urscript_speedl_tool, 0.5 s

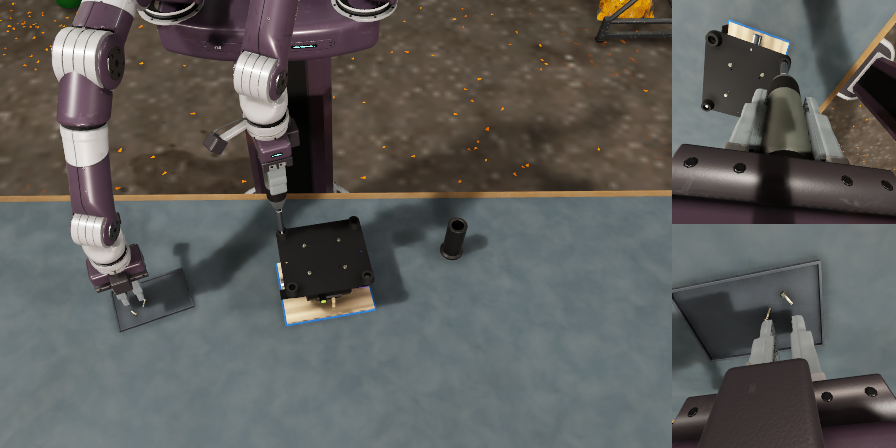R -406 1070 619, 0 100 0, -93 0 -38, 18. L -110 817 701, 0 100 1, -32 -1 95, 35. Base. Camera 1101, 0 81 59, 100 1 0

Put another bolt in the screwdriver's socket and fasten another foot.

speedl(in_tool([0.000, 0.000, 0.000, 0.00, 0.00, 0.00]), a=5) # right
rq_move(207) # right
speedl(in_tool([0.000, -0.001, 0.009, 0.00, 0.00, 0.00]), a=5) # left
rq_move(185) # left
set_base([0.000, 0.000, 0.000])
